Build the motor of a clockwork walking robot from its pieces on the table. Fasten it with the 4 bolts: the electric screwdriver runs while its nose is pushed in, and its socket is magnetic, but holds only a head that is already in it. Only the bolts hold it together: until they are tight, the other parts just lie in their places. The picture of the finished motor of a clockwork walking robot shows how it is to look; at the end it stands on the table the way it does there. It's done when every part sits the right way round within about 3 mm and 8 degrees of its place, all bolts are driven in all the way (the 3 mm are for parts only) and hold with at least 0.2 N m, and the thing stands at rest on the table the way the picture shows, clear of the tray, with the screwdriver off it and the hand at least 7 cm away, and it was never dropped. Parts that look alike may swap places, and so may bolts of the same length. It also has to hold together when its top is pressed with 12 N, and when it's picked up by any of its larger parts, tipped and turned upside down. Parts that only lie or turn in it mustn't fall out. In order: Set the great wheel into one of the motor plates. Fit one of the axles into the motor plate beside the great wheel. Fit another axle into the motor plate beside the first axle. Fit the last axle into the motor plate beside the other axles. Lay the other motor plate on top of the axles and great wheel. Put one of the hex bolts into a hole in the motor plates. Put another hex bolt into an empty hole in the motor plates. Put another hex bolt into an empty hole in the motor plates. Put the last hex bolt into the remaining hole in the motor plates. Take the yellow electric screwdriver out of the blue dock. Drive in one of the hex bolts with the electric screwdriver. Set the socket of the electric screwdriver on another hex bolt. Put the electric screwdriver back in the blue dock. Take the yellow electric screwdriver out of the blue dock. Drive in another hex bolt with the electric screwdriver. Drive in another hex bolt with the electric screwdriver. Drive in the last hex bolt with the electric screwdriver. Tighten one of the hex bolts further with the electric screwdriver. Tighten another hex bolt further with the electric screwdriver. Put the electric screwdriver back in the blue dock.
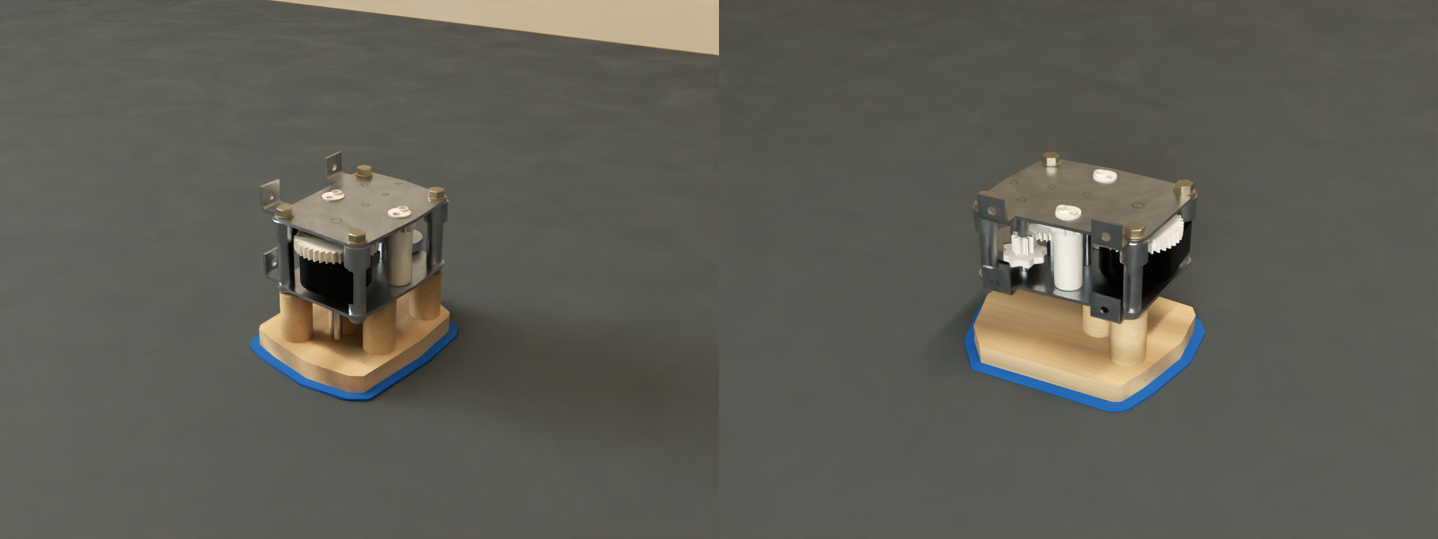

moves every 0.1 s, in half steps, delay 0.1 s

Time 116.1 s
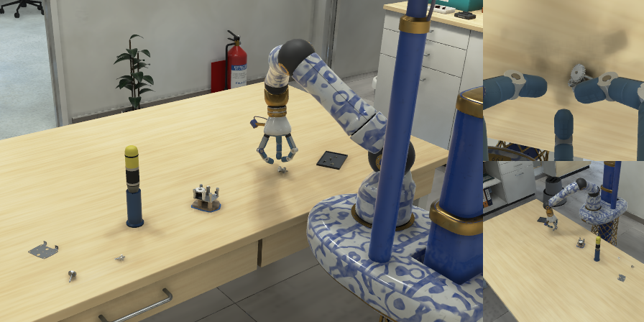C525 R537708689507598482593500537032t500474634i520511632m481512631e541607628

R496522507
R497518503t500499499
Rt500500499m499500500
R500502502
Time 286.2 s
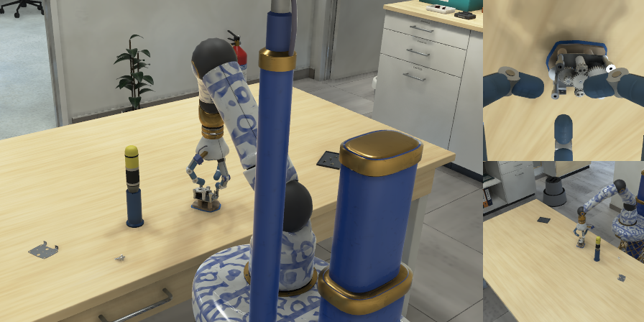C525 R487700632500600500434500575040t500472632i524514633m475514633e491592565

R502502500500434500500
R500502500500434500500
R500500500500434500500e511496505
R500500500500432500500
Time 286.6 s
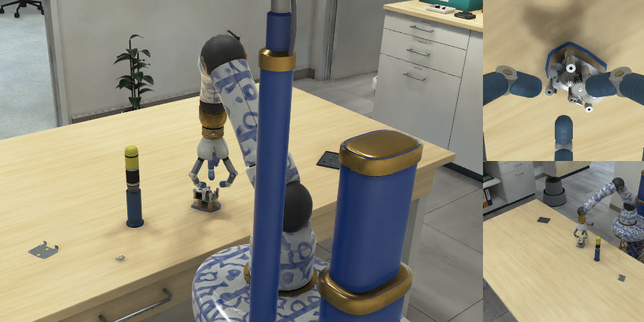C525 R488700631500600500406500535043t500470632i526515633m475515633e496590566

R500502500500432500500
R502500500500434500500
R500500500500434500500
R498500500500432500500
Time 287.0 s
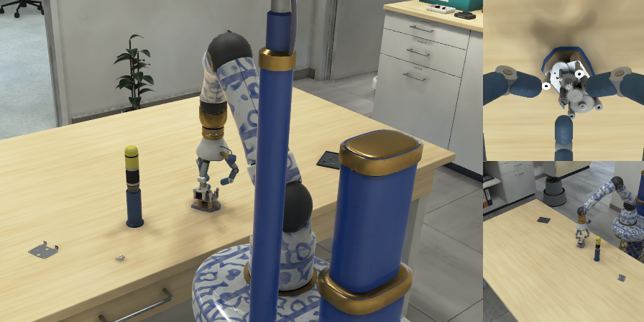C525 R488701632500600500401500485043t500470632i526515633m474515633e499589568

R500500500500438500500
R500500500500466500500
R500500500500490500500
hold
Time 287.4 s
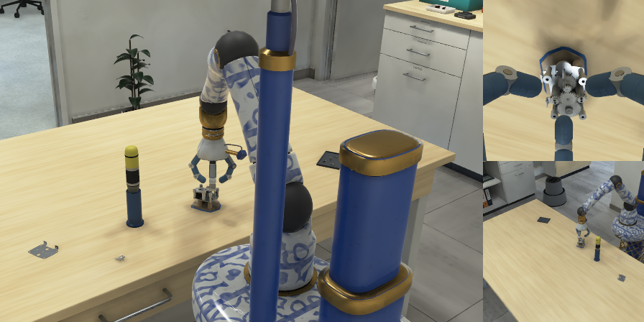C525 R488701632500600500415500447043t500470632i526515633m474515633e502589569

hold
R500500500500500500500
R500500498500482500500
R500500498500456500500
R500500500500444500500
